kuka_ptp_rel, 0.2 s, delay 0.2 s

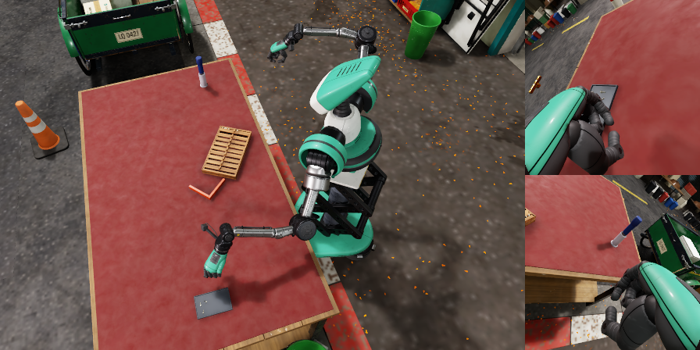R joints -13 110 29 104 103 -53 9, 540 -348 263, 0 0 -100, 97 26 0, 2, tips 18 34 106, 18 59 108, 6 43 74, -10 40 66, -21 39 59. L joints -4 43 50 90 13 -84 46, 299 745 57, 1 1 -100, -8 -100 -1, 2, tips 18 -35 107, 18 -60 108, 6 -43 74, -10 -41 66, -21 -39 60. Torso joints 202. Base. Camera -163 1129 1579, 27 -49 -83, -89 -46 -2

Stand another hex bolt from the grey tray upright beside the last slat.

R: GRIP(1.8)
L: PTP_REL {A1 4.39, A2 4.10, A3 -1.88, A4 -10.27, A5 -2.50, A6 1.57, A7 3.45}
